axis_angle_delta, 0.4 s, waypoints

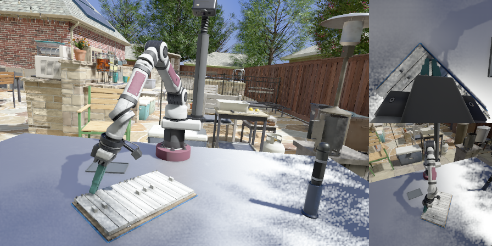R 436 -207 38, 2 -32 -95, -100 2 -3, 6. Camera 1064 57 396, -98 -1 -21, -3 100 7

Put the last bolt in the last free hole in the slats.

position: -0.1 0.1 -0.1; gripper: 0.0
